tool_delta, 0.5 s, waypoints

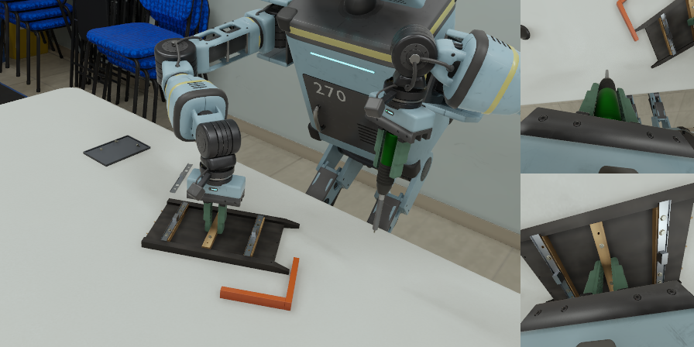R -43 677 938, 0 100 1, -98 0 19, 16. L 262 448 835, 0 100 0, -53 0 85, 31. Base. Camera 1461, 4 50 87, 100 -8 0

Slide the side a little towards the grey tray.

R500500499500500500495 L500500499500500500469
